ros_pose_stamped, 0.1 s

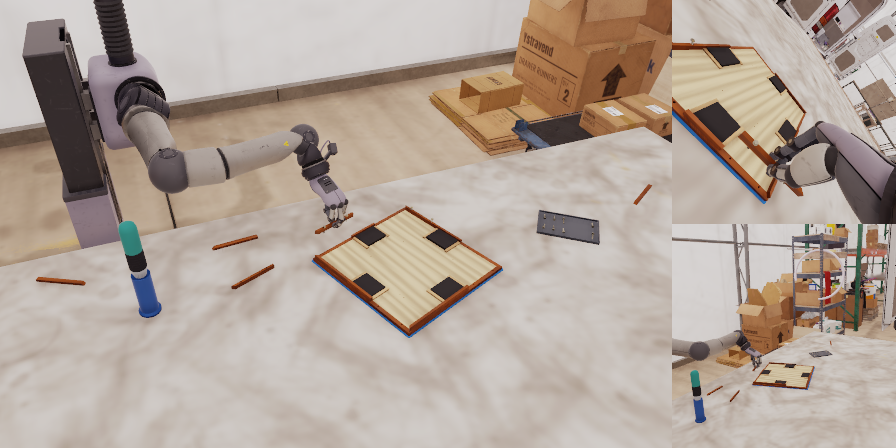R 436 -487 92, -1 1 -100, 34 -94 -1, 1, tips 13 30 105, 20 44 106, 6 44 106, -8 36 48. Base. Camera 75 -1500 914, 27 74 -61, 94 -34 0
pose: {position: {x: 0.4362, y: -0.4872, z: 0.0922}, orientation: {x: -0.985, y: -0.173, z: 0.002, w: 0.006}}
gripper: {position: 0.0014}
thumb: {thumb_x: 0.0128, thumb_y: 0.0302, thumb_z: 0.1052}
index: {index_x: 0.0205, index_y: 0.0439, index_z: 0.1061}
middle: {middle_x: 0.0062, middle_y: 0.0444, middle_z: 0.1061}
ring: {ring_x: -0.0083, ring_y: 0.0358, ring_z: 0.0477}
base: {forward: 0.0000, left: 0.0000, turn_left: 0.000}

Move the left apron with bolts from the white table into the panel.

pose: {position: {x: 0.4358, y: -0.4872, z: 0.0925}, orientation: {x: -0.985, y: -0.173, z: 0.002, w: 0.005}}
gripper: {position: 0.0000}
thumb: {thumb_x: 0.0139, thumb_y: 0.0421, thumb_z: 0.1015}
index: {index_x: 0.0197, index_y: 0.0420, index_z: 0.1047}
middle: {middle_x: 0.0054, middle_y: 0.0393, middle_z: 0.1038}
ring: {ring_x: -0.0082, ring_y: 0.0351, ring_z: 0.0484}
base: {forward: -0.0026, left: 0.0000, turn_left: 0.000}
